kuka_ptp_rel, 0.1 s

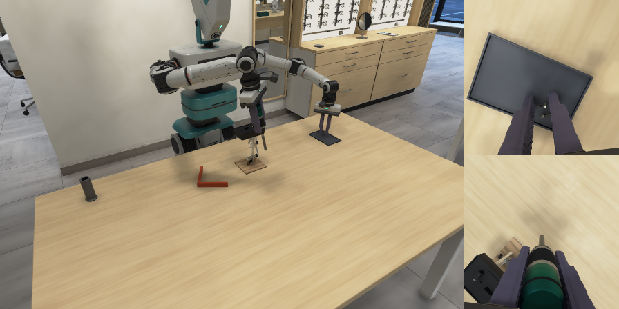R joints 101 21 -82 67 -76 94 20, 556 -71 281, 2 23 -97, 49 -85 -19, 34. L joints 29 71 -35 91 -107 86 -51, 416 488 19, 0 0 -100, -89 -46 0, 20. Torso joints 335. Base. Camera 1342 -708 784, -71 46 -53, 56 83 -3

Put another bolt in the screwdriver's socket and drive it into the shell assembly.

R: GRIP(24.2)
L: PTP_REL {A1 -0.15, A2 -0.09, A3 -0.08, A4 -0.07, A5 -0.09, A6 -0.23, A7 0.01}
